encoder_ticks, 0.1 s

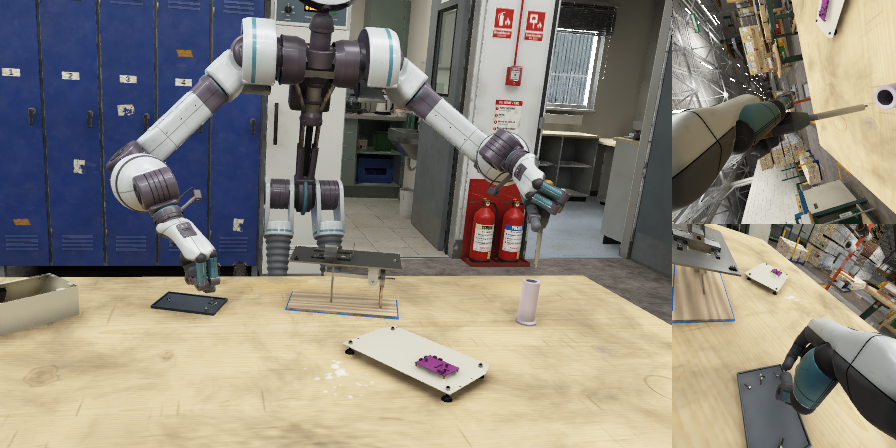R joints 32 45 -18 96 63 -62 -16, 669 -336 46, -6 11 -99, 85 52 0, 0, tips 24 46 133, 27 71 135, 9 55 93. L joints 41 50 -24 108 0 -53 -16, 801 465 277, 56 72 -40, -80 59 -6, 0, tips 84 -118 98, 31 -53 100, 8 -48 78. Torso joints 518. Base. Camera 1966 -312 532, -95 20 -24, 19 98 6
2414,2556,1847,3137,2768,1345,1870,0,24,46,133,27,71,135,9,55,93,2512,2622,1770,3273,2054,1448,1869,0,84,-118,98,31,-53,100,8,-48,78,518,0,0,2048

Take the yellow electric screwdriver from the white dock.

2413,2557,1847,3137,2769,1345,1870,0,24,46,133,27,70,135,9,55,92,2513,2623,1770,3274,2058,1447,1869,0,83,-118,98,31,-54,94,8,-51,74,519,0,0,2048
